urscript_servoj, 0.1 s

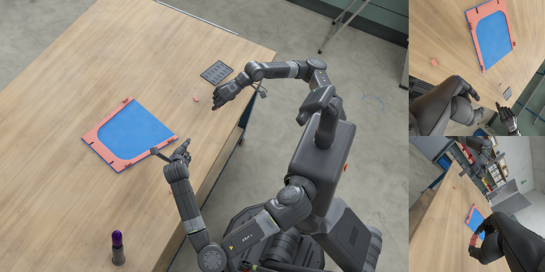R joints 61 63 -49 117 89 -44 -33, 498 -164 114, 37 21 -90, 28 90 33, 13, tips 15 27 124, 15 66 125, 7 45 63, -10 43 56, -22 41 51. L joints 62 54 -36 107 104 -72 121, 501 135 211, 0 -100 -5, -35 -5 94, 7, tips 15 -31 124, 15 -62 126, 6 -43 72, -10 -40 66, -21 -39 59. Torso joints 182. Base. Camera 157 1080 1631, 17 -57 -80, -89 -43 12
servoj([1.0592, 1.1027, -0.8634, 2.0504, 1.5561, -0.7719, -0.5707]) # right
rq_move(220) # right
set_thumb([0.015, 0.027, 0.124]) # right
set_index([0.015, 0.066, 0.125]) # right
set_middle([0.007, 0.045, 0.063]) # right
set_ring([-0.010, 0.043, 0.056]) # right
set_little([-0.022, 0.041, 0.051]) # right
servoj([1.0791, 0.9509, -0.6233, 1.8753, 1.8156, -1.2479, 2.1086]) # left
rq_move(237) # left
set_thumb([0.015, -0.031, 0.124]) # left
set_index([0.015, -0.062, 0.126]) # left
set_middle([0.006, -0.043, 0.072]) # left
set_ring([-0.010, -0.040, 0.066]) # left
set_little([-0.021, -0.039, 0.059]) # left
set_torso([0.182])
set_base([0.000, 0.000, 0.0000])

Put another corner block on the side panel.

servoj([1.1236, 1.0266, -0.8899, 2.0560, 1.4548, -0.7664, -0.1945]) # right
rq_move(255) # right
set_thumb([0.016, 0.037, 0.122]) # right
set_index([0.017, 0.055, 0.123]) # right
set_little([-0.021, 0.041, 0.051]) # right
servoj([1.1040, 0.8739, -0.6633, 1.8921, 1.7416, -1.1778, 2.2921]) # left
rq_move(236) # left
set_index([0.016, -0.062, 0.125]) # left
set_middle([0.006, -0.043, 0.073]) # left
set_ring([-0.010, -0.040, 0.067]) # left
set_little([-0.021, -0.039, 0.060]) # left
set_base([0.000, 0.000, -0.0001])
